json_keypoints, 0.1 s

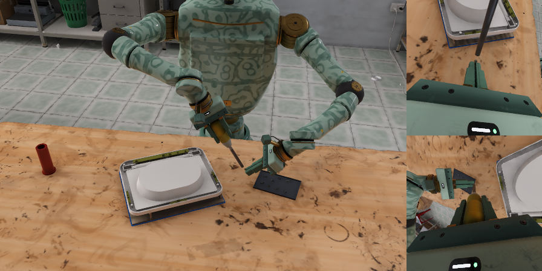R 512 20 214, 0 50 -87, 26 -84 -48, 33. L 512 115 76, 0 -72 -69, -100 0 0, 2. Base. Camera 1470 75 937, -79 -10 -60, -12 99 0
{"right": {"points": [511.6, -39.2, 318.5, 505.1, 42.5, 227.0, 519.1, -1.9, 201.7]}, "left": {"points": [512.0, 202.0, 159.0, 500.8, 115.2, 76.1, 522.6, 115.1, 76.2]}, "base": [0.0, 0.0, 0.000]}

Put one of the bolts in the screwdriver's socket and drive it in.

{"right": {"points": [511.3, -36.3, 316.4, 509.2, 31.7, 217.0, 514.5, 14.9, 207.4]}, "left": {"points": [511.9, 202.0, 159.1, 501.5, 115.3, 76.2, 521.7, 115.2, 76.2]}, "base": [0.0, 0.1, 0.000]}
